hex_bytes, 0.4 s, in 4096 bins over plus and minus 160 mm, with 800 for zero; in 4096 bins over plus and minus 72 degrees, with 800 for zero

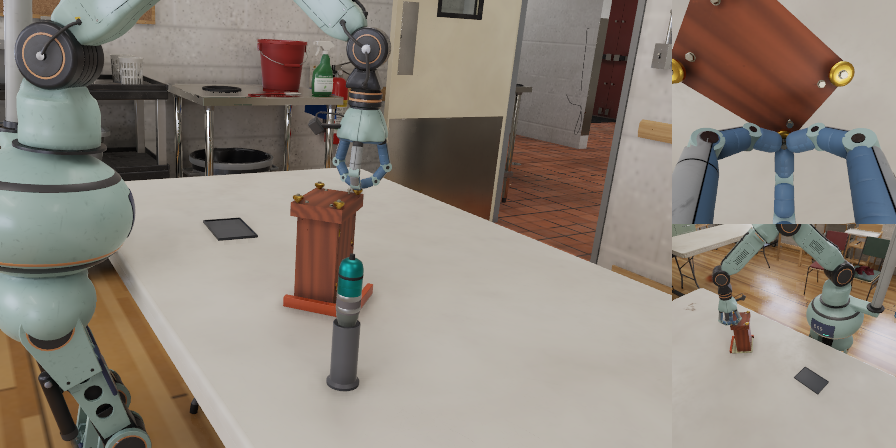R 58 287 1166, -1 100 1, 22 -1 97, 5, tips 0 -11 133, 10 6 132, -8 5 132. Base. Camera 494, 2 29 96, 100 -6 0

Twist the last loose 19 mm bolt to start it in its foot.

800800800800800800DEF8007C780482D81C8027B7828804800800800
